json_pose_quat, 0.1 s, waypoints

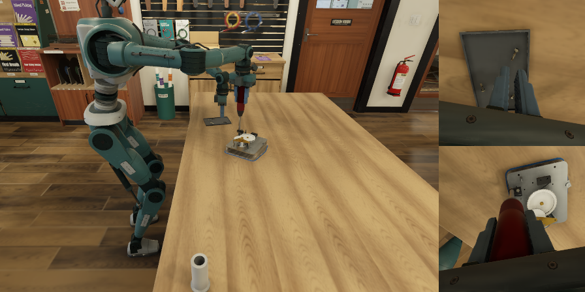R 564 -194 215, 0 0 -100, 73 -68 0, 36. L 534 34 51, 0 0 -100, -27 -96 0, 9. Base. Camera 204 -1240 605, 21 84 -50, 97 -23 1
{"right": {"position": [0.564, -0.194, 0.215], "rotation": [0.000, -0.917, -0.399, 0.002], "gripper": 0.036}, "left": {"position": [0.534, 0.034, 0.051], "rotation": [0.002, -0.990, 0.138, -0.002], "gripper": 0.009}, "base": [0.000, 0.000, 0.000]}

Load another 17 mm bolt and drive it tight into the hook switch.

{"right": {"position": [0.564, -0.195, 0.210], "rotation": [0.004, -0.917, -0.399, 0.002], "gripper": 0.000}, "left": {"position": [0.535, 0.033, 0.051], "rotation": [0.000, -0.990, 0.140, -0.004], "gripper": 0.010}}
